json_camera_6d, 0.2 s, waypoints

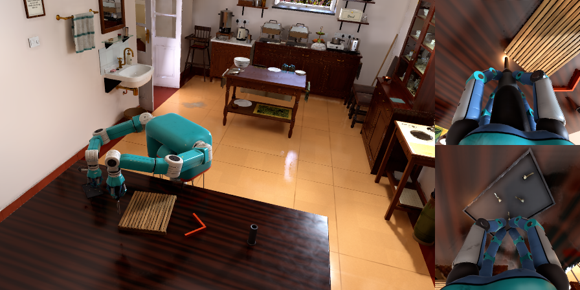R -747 247 2025, -7 87 49, 76 -27 60, 12, tips 0 -13 123, 12 0 123, 0 13 123, -12 0 123. L -505 249 1661, -6 86 51, 17 -50 85, 22, tips 0 20 122, 19 0 122, 0 -16 122, -16 0 122. Base. Camera 2069, 8 -87 -49
{"right": {"position": [-0.747, 0.247, 2.025], "rotation": [-0.650, -0.412, 0.639, 0.757, -0.269, 0.596], "gripper": 0.012, "thumb": [0.000, -0.013, 0.123], "index": [0.012, 0.000, 0.123], "middle": [0.000, 0.013, 0.123], "ring": [-0.012, 0.000, 0.123]}, "left": {"position": [-0.505, 0.249, 1.661], "rotation": [-0.983, -0.136, 0.120, 0.173, -0.496, 0.851], "gripper": 0.022, "thumb": [0.000, 0.020, 0.122], "index": [0.019, 0.000, 0.122], "middle": [0.000, -0.016, 0.122], "ring": [-0.016, 0.000, 0.122]}, "base": [0.000, 0.000, 0.000]}

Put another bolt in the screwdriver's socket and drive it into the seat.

{"right": {"position": [-0.761, 0.254, 2.033], "rotation": [-0.760, -0.365, 0.538, 0.646, -0.332, 0.687], "gripper": 0.012, "thumb": [0.000, -0.013, 0.123], "index": [0.013, 0.000, 0.123], "middle": [0.000, 0.013, 0.124], "ring": [-0.012, 0.000, 0.123]}, "left": {"position": [-0.505, 0.248, 1.660], "rotation": [-0.983, -0.137, 0.120, 0.173, -0.496, 0.851], "gripper": 0.007, "thumb": [-0.001, -0.003, 0.108], "index": [-0.013, -0.001, 0.099], "middle": [-0.005, 0.012, 0.102], "ring": [0.014, -0.001, 0.101]}, "base": [0.000, 0.000, 0.000]}
